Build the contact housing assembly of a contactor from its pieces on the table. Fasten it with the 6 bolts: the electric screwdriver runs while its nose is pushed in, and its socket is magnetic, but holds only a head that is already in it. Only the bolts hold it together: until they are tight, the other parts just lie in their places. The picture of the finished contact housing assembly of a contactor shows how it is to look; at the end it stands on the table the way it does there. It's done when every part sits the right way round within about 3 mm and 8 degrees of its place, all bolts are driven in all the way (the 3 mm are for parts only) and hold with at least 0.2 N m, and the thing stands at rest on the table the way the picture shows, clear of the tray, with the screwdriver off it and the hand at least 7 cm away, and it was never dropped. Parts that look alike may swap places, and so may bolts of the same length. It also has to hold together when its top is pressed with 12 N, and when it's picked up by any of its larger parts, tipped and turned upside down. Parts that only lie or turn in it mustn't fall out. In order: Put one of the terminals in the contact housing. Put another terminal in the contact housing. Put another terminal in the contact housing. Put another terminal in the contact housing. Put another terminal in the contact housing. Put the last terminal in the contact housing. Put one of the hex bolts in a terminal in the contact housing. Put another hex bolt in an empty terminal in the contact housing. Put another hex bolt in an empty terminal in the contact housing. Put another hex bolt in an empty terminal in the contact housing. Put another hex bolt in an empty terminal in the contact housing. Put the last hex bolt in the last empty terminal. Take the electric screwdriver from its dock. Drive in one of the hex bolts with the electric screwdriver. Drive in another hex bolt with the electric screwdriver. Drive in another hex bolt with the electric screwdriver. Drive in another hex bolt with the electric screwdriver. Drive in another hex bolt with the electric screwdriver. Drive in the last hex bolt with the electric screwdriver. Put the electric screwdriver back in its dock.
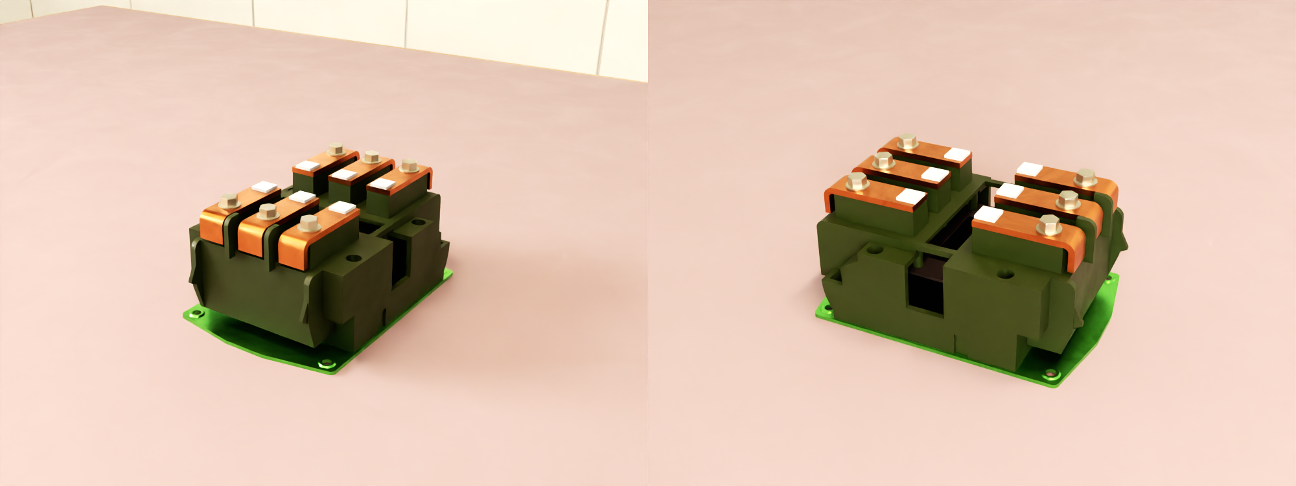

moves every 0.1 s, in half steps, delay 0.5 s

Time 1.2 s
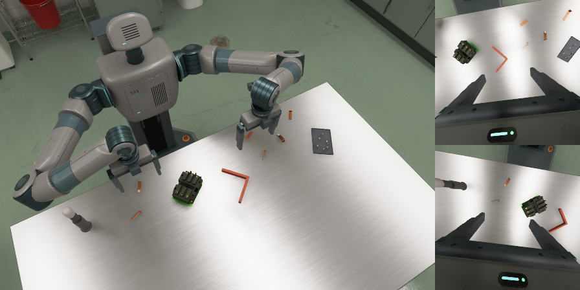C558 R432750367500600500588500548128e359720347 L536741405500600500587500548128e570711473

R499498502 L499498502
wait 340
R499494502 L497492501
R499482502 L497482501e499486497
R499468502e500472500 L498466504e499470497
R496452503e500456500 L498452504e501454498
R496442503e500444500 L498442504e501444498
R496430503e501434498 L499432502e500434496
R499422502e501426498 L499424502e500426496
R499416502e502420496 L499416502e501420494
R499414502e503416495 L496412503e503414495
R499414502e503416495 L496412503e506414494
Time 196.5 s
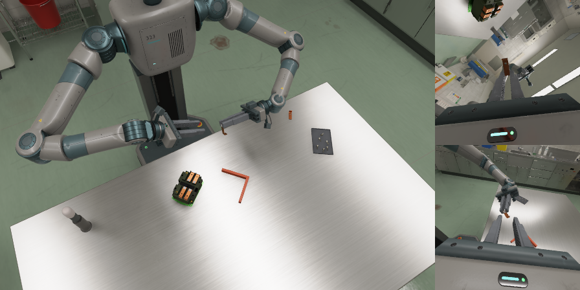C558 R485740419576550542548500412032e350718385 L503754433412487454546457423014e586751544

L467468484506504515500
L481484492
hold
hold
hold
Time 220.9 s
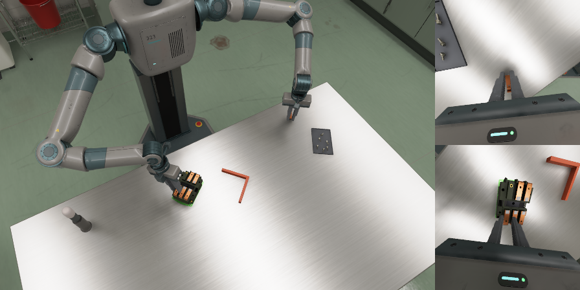C558 R458802382524597490588474460023e356733387 L595819488500600500401500512014e594723569

R519458528549568477500 L395440429491454550500
R516460529551566478500 L395440429493454551500
R516458529553564481500 L395438429496458553500
R516458529557562483500 L395436429497458555500
R516456529559560484500 L394436431501460557500
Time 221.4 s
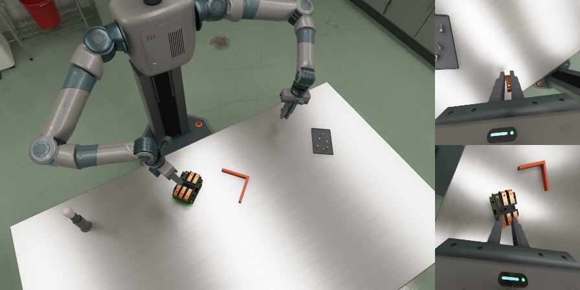C558 R461790388537593502559478423029e351733389 L579805478476597490404475489014e595722567

R516456529561558488500 L393436433502462558500
R515454531563556489500 L395434434507466558500
R516454529567554491505 L395434434509468559500
R516456529567552493500 L395432434510470560500
R514456528569550494503e482504513 L396432436512472561500
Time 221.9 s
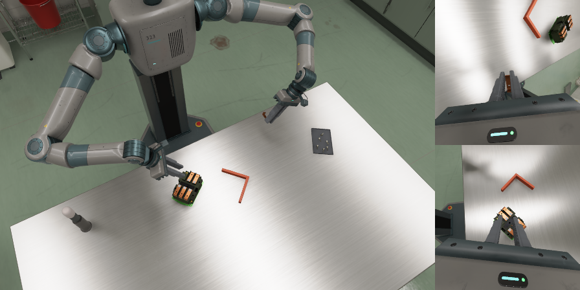C558 R465781394554583516513511401028e345735393 L556792462446580475430441461014e595727563

R514454528570548497500 L396432436514476562500
R516454529573544499500 L399432435516480563500
R516454529575540500500 L399432434516484563500
R517452527577538501500 L404432434517486564500
R514454528578536504500 L405432437519488565500
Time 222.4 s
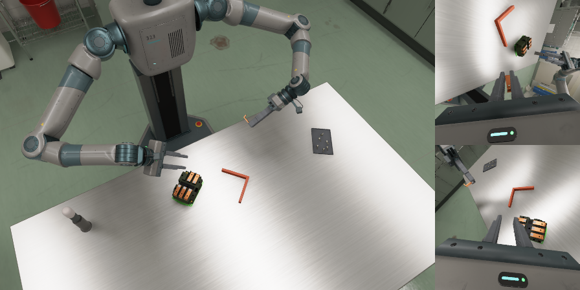C558 R469771400568567529476558422033e340737396 L533778447423553463474422443014e592737556

R514452528579532505500 L406432438519492565500
R514452528579528505500 L409436441519494561500
R513452526581526506500 L413442446516496554500
R514452524582522508500 L423454453512496541500
R513454526584520509500 L435468465507498524500
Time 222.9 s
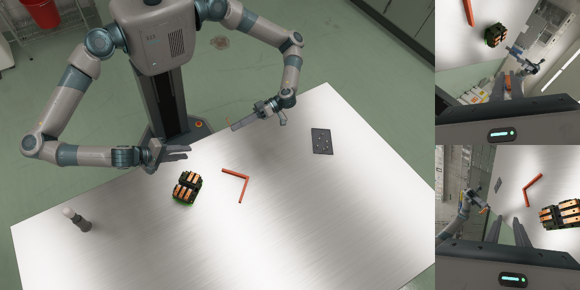C558 R472761406578548539458588477031e337739399 L511763432411517457519429432014e586752545

R516452529584516509500 L457482479503498511500
R518454530582514508500 L477492492
R527464533567510507500
R539478533543506505500
R536490526521502503500
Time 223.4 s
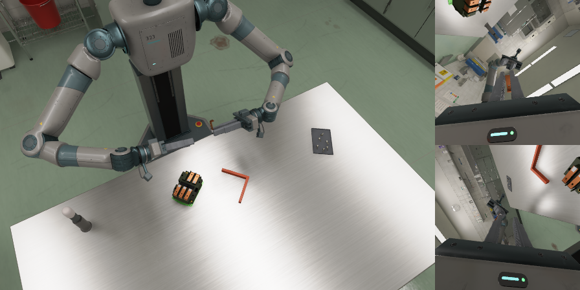C558 R476751411585526546454579540031e336741401 L493752420411489455544449426014e576766532

R521496516
hold
L499498502
hold
hold
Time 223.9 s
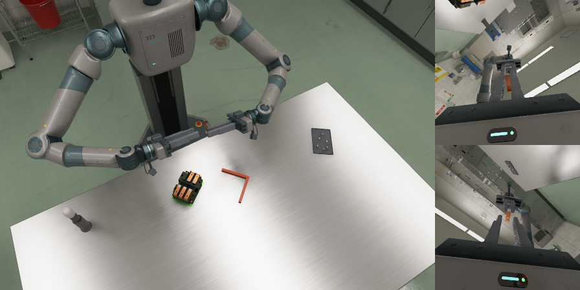C558 R482744417587509548455550573031e340746401 L490751419412488454545450426014e575767530

hold
hold
hold
hold
hold
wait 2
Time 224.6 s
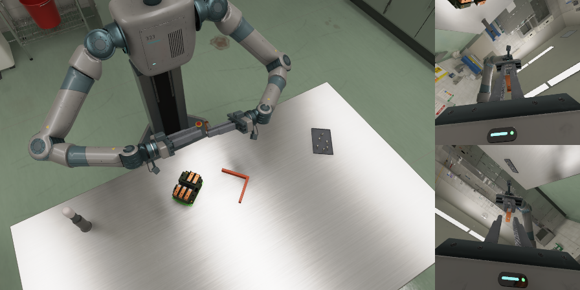C558 R483744418587508548455550574031e340746401 L490751419412488454545450426014e575767530

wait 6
R503498504500500500503
R509500509
R516502513500498500494
R518502517
R517502514497498501497
R516500516
R516500513
R515500510500500500500
R511500508
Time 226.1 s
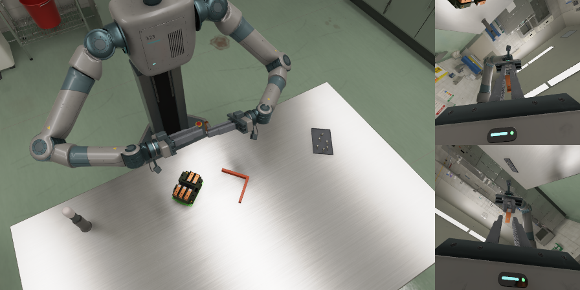C558 R485745419587508549454550574028e343747400 L490751419412488454545450426014e575767530

R510500508
R509500509500500500503
hold
R504498505500500500494
hold
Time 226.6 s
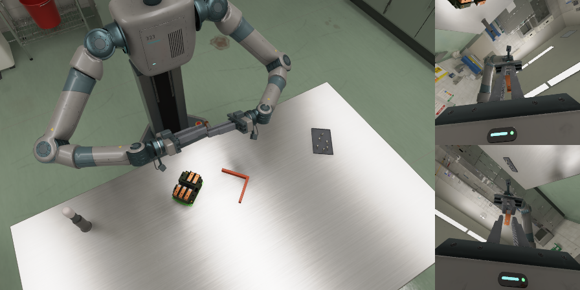C558 R489745422587509549453550573025e346747399 L490751419412488454545450426014e575767530

R501498503500500500494
hold
R499498502500500500494
hold
hold
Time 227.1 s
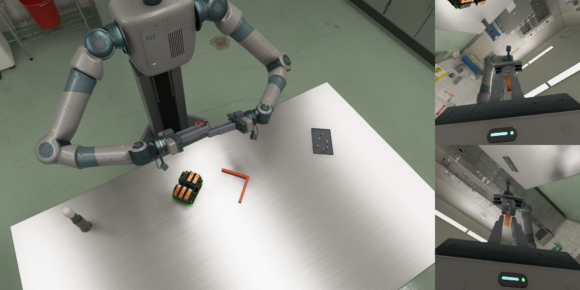C558 R490745423587509549453550573022e347748398 L490751419412488454545450426014e575767530

hold
R499498502500500500495
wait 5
Re497470485
hold
hold
hold
hold
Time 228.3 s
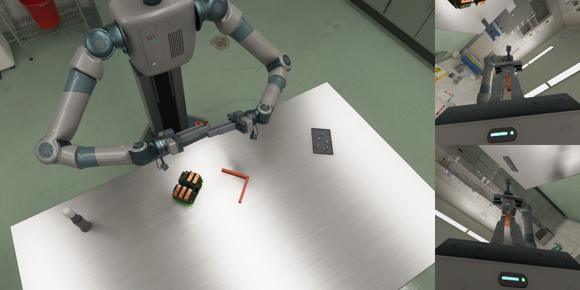C558 R490745423587509549453550573014e347748398 L490751419412488454545450426014e575766530

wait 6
L501498503500500500514
L501498503500500500509
hold
hold
hold
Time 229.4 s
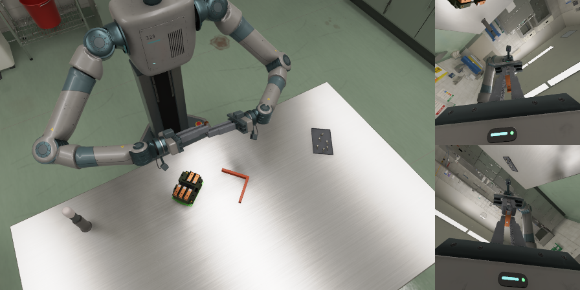C558 R490745423587509549453550573014e347744396 L490751419412488454545450426014e575766530

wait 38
L510500508
L528502515
L545506522499500497500
L555508528497500496500
R495520497490502510500 L568516530493502485500
R484548487477502526500 L582524533486502472503
